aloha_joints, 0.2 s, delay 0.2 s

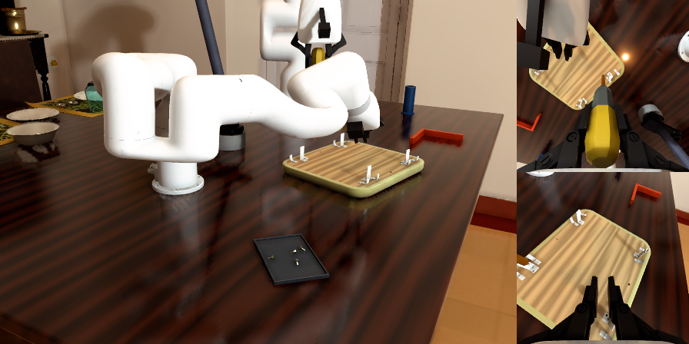R joints 105 -86 -93 139 -57 47 -58, 437 -104 129, -8 74 -67, 96 24 15, 14. L joints 70 1 -11 107 0 72 -2, 312 -82 284, 1 0 -100, -87 -49 -1, 31. Camera 766 -1201 454, -45 82 -35, 88 48 0
[1.219, 0.015, -0.195, 1.864, -0.007, 1.260, -0.037, 0.35, 1.830, -1.507, -1.623, 2.426, -0.993, 0.825, -1.019, 0.16]

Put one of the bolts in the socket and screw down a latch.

[1.239, -0.007, -0.162, 1.965, -0.013, 1.178, 0.012, 0.00, 2.300, -1.404, -1.592, 2.008, -0.844, 1.208, -1.259, 0.16]
